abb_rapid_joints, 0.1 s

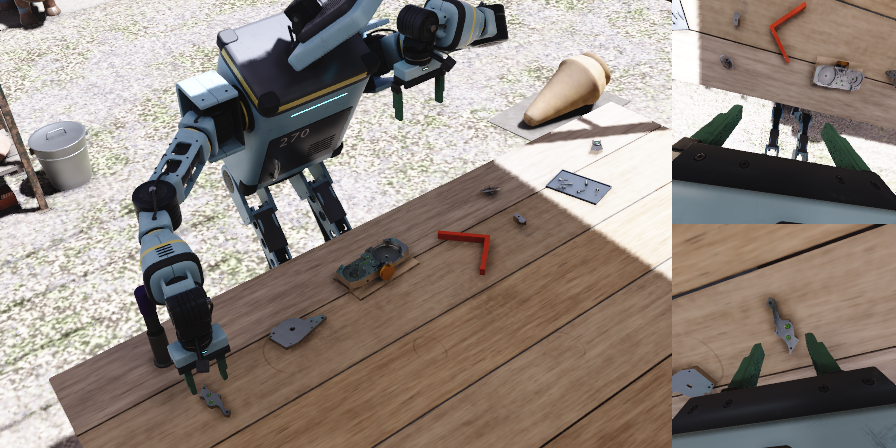R joints 115 54 -90 45 -89 84 -5, 588 -582 66, 0 0 -100, -7 -100 0, 58. L joints 144 33 -74 106 118 -110 81, 412 131 360, 0 0 -100, 0 -100 0, 110. Torso joints 355. Base. Camera 1667 -882 1288, -67 40 -62, 57 82 -8
T_ROB_R: MoveAbsJ [114.8,54.3,-90.0,45.3,-89.1,84.2,-5.2], vmax, fine, tool0;
T_ROB_R: g_MoveTo 58.2;
T_ROB_L: MoveAbsJ [143.6,32.6,-74.1,106.0,117.9,-110.2,81.3], vmax, fine, tool0;
T_ROB_L: g_MoveTo 110.0;
Set_torso [355.3];
Set_base [0.0,0.0,0.0];

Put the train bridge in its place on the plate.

T_ROB_R: MoveAbsJ [112.6,53.8,-90.0,44.9,-89.3,82.0,-5.1], vmax, fine, tool0;
T_ROB_R: g_MoveTo 50.3;
Set_base [0.0,0.3,0.0];
